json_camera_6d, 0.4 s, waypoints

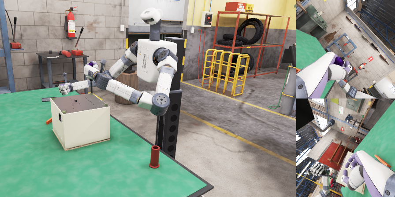R -518 -86 1577, 77 -7 -63, -60 22 -77, 0, tips 18 36 106, 18 58 108, 6 43 74, -10 41 66, -21 39 59. L -325 -203 1431, 6 -41 91, 98 18 2, 0, tips 35 -64 103, 20 -37 69, 6 -36 69, -9 -32 64, -21 -30 62. Base. Camera 655, 5 -94 -32
{"right": {"position": [-0.518, -0.086, 1.577], "rotation": [-0.195, -0.973, -0.126, -0.605, 0.220, -0.765], "gripper": 0.000, "thumb": [0.018, 0.036, 0.106], "index": [0.018, 0.058, 0.108], "middle": [0.006, 0.043, 0.074], "ring": [-0.010, 0.041, 0.066], "little": [-0.021, 0.039, 0.059]}, "left": {"position": [-0.325, -0.203, 1.431], "rotation": [0.171, -0.893, -0.417, 0.984, 0.179, 0.021], "gripper": 0.000, "thumb": [0.035, -0.064, 0.103], "index": [0.020, -0.037, 0.069], "middle": [0.006, -0.036, 0.069], "ring": [-0.009, -0.032, 0.064], "little": [-0.021, -0.030, 0.062]}, "base": [0.000, 0.000, 0.000]}

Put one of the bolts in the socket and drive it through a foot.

{"right": {"position": [-0.518, -0.085, 1.576], "rotation": [-0.195, -0.973, -0.127, -0.605, 0.221, -0.765], "gripper": 0.000, "thumb": [0.018, 0.036, 0.107], "index": [0.018, 0.057, 0.108], "middle": [0.006, 0.043, 0.075], "ring": [-0.010, 0.041, 0.066], "little": [-0.021, 0.040, 0.060]}, "left": {"position": [-0.327, -0.198, 1.432], "rotation": [0.165, -0.891, -0.422, 0.984, 0.179, 0.008], "gripper": 0.000, "thumb": [0.034, -0.065, 0.102], "index": [0.021, -0.045, 0.059], "middle": [0.005, -0.046, 0.057], "ring": [-0.010, -0.043, 0.052], "little": [-0.023, -0.041, 0.047]}, "base": [0.000, 0.000, 0.000]}
